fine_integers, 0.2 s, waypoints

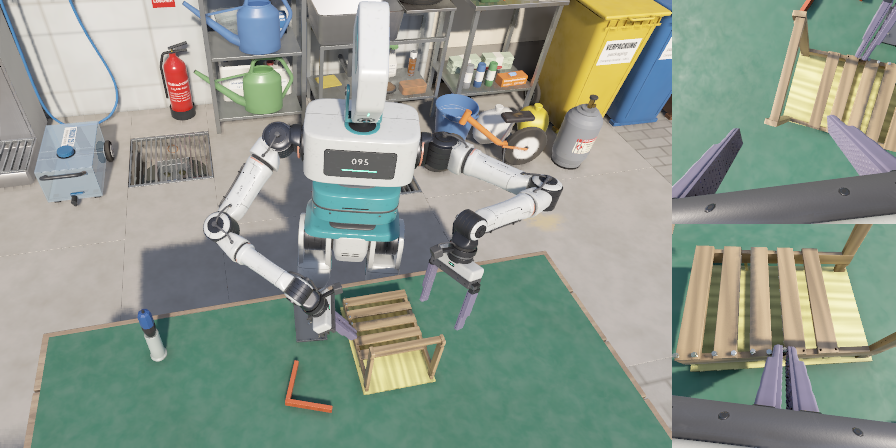R 441 10 70, -5 60 -80, 100 7 0, 6. L 489 235 280, 29 -12 -95, -77 -62 -16, 116. Base. Camera 1306 -53 1395, -71 0 -71, -5 100 4
44145,994,6953,-17744,-19076,-5864,580,48882,23455,28000,-27603,13669,-4933,11580,0,0,0

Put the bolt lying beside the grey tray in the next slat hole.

44339,933,6831,-17915,-18970,-5862,10,48880,23444,28023,-27546,13709,-4914,11580,6,-1,2
